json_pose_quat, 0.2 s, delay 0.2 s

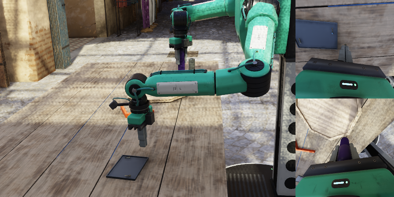R 409 -33 188, -1 0 -100, -71 -70 1, 33. L 496 616 47, -4 -4 -100, -23 -97 5, 1. Base. Camera 268 1773 589, 17 -94 -31, -99 -16 -5
{"right": {"position": [0.409, -0.033, 0.188], "rotation": [0.003, 0.923, -0.386, -0.002], "gripper": 0.033}, "left": {"position": [0.496, 0.616, 0.047], "rotation": [0.024, 0.993, -0.116, -0.015], "gripper": 0.001}, "base": [0.000, 0.000, 0.000]}

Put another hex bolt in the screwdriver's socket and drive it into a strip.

{"right": {"position": [0.408, -0.033, 0.184], "rotation": [0.001, 0.923, -0.385, -0.001], "gripper": 0.023}, "left": {"position": [0.503, 0.516, 0.054], "rotation": [0.086, 0.959, -0.268, -0.038], "gripper": 0.000}}
